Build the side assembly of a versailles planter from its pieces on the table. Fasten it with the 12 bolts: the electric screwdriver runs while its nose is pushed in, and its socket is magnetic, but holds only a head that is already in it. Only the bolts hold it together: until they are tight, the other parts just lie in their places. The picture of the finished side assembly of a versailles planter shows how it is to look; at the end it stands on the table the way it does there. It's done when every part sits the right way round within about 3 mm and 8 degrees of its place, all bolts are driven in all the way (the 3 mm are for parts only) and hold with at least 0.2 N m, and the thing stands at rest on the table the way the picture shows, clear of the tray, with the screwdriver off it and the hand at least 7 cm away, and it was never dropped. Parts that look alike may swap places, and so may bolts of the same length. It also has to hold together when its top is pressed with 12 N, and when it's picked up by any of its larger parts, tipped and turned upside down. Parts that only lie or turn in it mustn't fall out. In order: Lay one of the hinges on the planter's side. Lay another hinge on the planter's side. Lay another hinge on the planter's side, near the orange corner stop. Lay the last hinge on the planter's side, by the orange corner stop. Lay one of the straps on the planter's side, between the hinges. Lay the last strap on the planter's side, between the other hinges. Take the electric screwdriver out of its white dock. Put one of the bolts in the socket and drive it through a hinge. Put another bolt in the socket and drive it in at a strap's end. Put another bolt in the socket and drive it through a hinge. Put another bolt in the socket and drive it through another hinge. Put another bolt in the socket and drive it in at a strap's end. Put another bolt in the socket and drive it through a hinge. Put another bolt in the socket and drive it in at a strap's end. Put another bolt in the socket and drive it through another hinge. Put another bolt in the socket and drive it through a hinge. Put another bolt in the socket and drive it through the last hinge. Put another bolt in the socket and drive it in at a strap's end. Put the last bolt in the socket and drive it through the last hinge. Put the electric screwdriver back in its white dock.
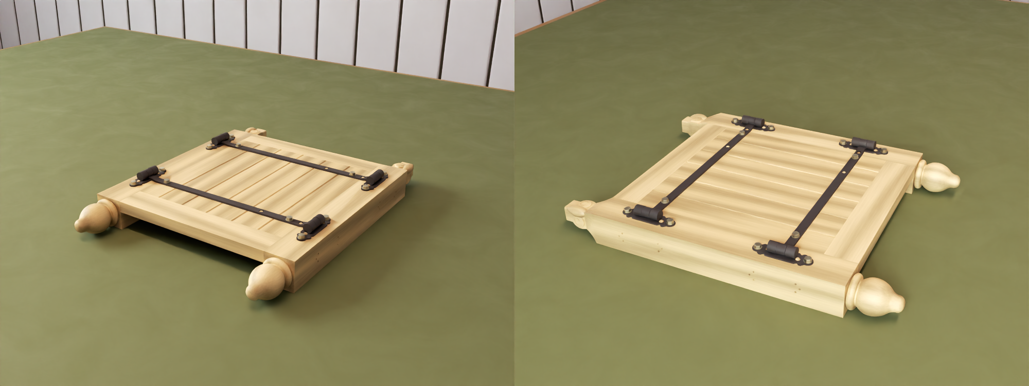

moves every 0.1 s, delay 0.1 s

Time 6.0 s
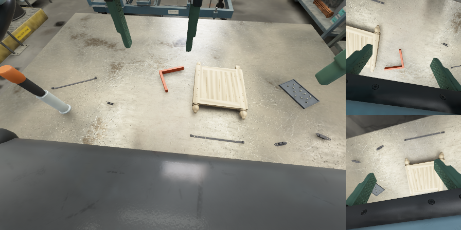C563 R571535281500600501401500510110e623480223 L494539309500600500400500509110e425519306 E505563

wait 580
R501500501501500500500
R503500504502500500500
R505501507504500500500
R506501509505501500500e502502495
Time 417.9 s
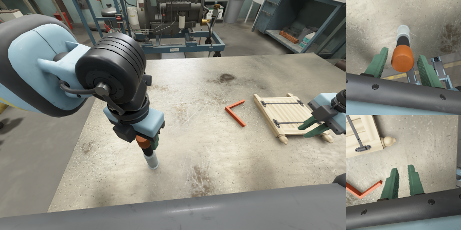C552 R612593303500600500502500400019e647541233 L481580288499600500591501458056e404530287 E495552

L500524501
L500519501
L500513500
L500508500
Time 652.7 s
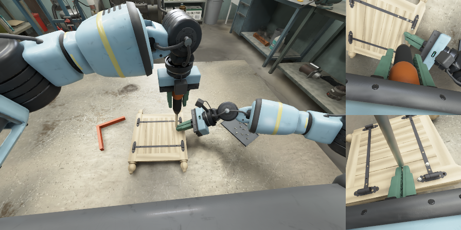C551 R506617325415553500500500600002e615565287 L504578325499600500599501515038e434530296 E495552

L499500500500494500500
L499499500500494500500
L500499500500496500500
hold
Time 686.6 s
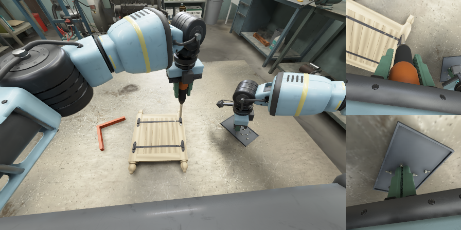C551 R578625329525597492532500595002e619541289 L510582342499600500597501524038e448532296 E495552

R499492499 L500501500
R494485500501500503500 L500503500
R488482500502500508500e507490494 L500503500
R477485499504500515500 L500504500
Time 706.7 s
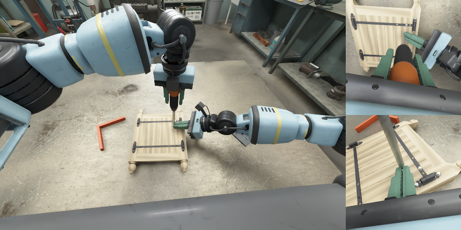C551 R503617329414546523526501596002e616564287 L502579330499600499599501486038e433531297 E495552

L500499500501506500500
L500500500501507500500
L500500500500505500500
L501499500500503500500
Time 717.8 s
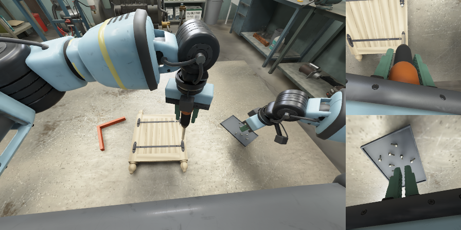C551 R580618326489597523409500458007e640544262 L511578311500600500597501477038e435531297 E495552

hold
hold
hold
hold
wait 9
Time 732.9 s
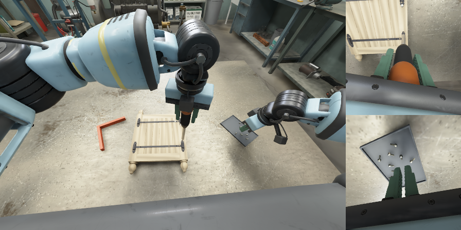C551 R580618326489597523409500459007e640544262 L511578311500600500597501477038e435531297 E495552

R501511500500504500500 L500507502
R501515501500505500500 L500508502
R500515500500504500500 L500506501
R500511499 L500504501
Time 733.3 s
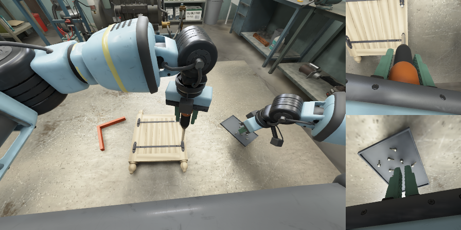C551 R580623326491597524407500463007e639546263 L511581311500600500597500477038e435533297 E495552

R500506500500501500500 L500503501
R500504501 L500501500
L500500499
hold
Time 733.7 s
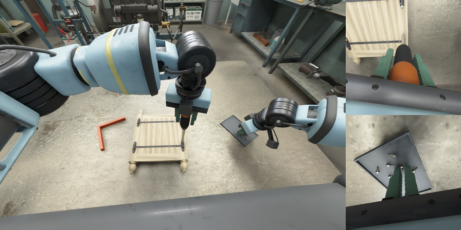C551 R580626326491597524406500465007e639547264 L511583312499600500597501477038e435533297 E495552

hold
hold
hold
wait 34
R500501501501500500497
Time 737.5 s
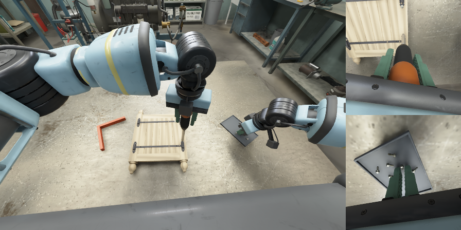C551 R580626326491597524406500465007e639547264 L511583311499600500597501477038e435533297 E495552

hold
R501501500500500500500
hold
hold
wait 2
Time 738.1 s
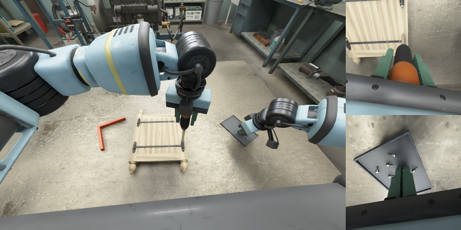C551 R580626326491597524406500465002e639547264 L511583311500600500597501477038e435533297 E495552

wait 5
R501501500500500500505
hold
hold
R500502500500500500495
hold
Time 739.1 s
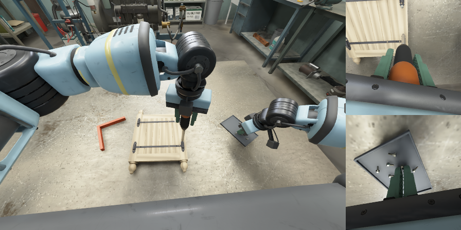C551 R580626326491596525406500465004e639547264 L511583311499600500597501477038e435533297 E495552

hold
hold
hold
hold
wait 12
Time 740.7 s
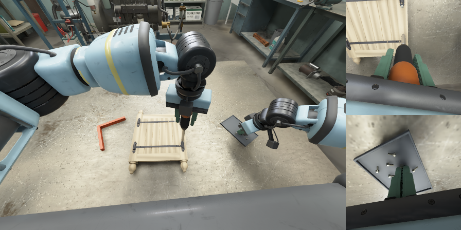C551 R580626326491596525406500465002e639547264 L511583311499600500597501477038e435533297 E495552

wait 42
R501499500 L500500500
R501495500 L500501500
R499489500499502501500 L500502500
R495484499499504503500 L499503500
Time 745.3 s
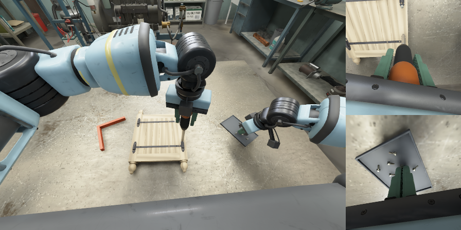C551 R580624326491597524406500465002e639547263 L511584311499600500597501477038e435534297 E495552

R489483499498509507500 L499504500
R482488499496515513500e500495501 L500507500
R478493500494519516500 L500509501
R475495500492521518500 L500510500
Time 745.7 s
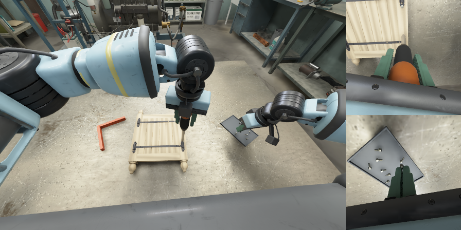C551 R574618326481596522403485483002e639545263 L511585312500600500597500477038e435534297 E495552

R474496499491521519500 L500511500
R473496500490521518500
R474496500489521518500
R475495500487521518500
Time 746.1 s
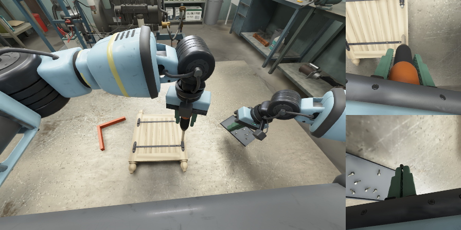C551 R563616325462591518411459518002e639546265 L511585312499600501597501477038e435535297 E495552

R476495499486520518500 L500511500
R476496499485519517500
R476497499484519517500
R475496499483518517500e496503506
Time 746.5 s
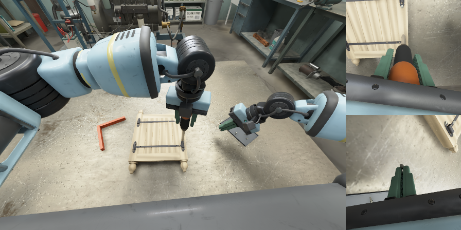C551 R552614324444582513435446554002e637548267 L511585312499600501597501477038e435535297 E495552

R475495498481517516500
R475494498480516516500
R475495498479516515500
R476494499479515515500
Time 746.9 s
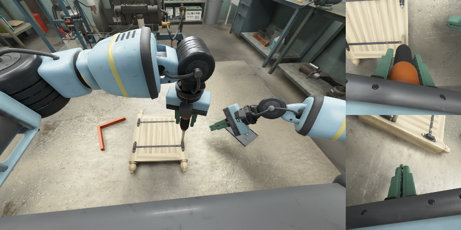C551 R541612323428569508466455582002e635551270 L511585312499600501597501477038e435535297 E495552

R476493499478513515500
R476493499477512514500
R476494499478511513500
R475497500480509511500
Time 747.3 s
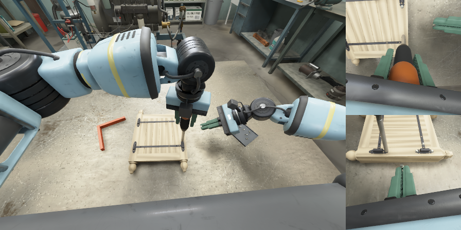C551 R530609322416554502491482598002e632555273 L511585312499600501597501477038e435535297 E495552

R474502500485506508500e488510513
R472507499492503505500
R472510500497502502500
R473512502
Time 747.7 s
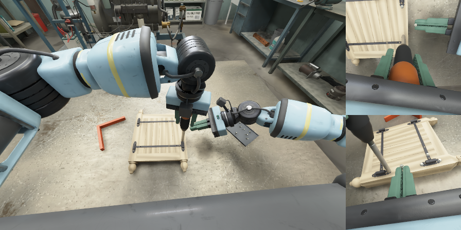C551 R518610321411545500500500600002e627560278 L511585312499600501597501477038e435535297 E495552

R477513503
R483513502500500500500
R491512500
R497509500
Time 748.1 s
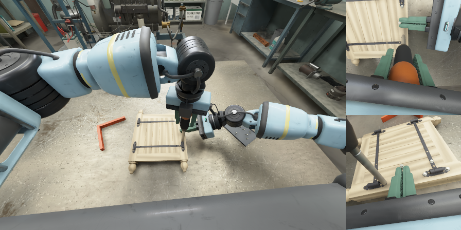C551 R509616322411545500500501600002e620564284 L511585311499600501597501477038e435535297 E495552

R499506500
R500505501
R500504501
hold
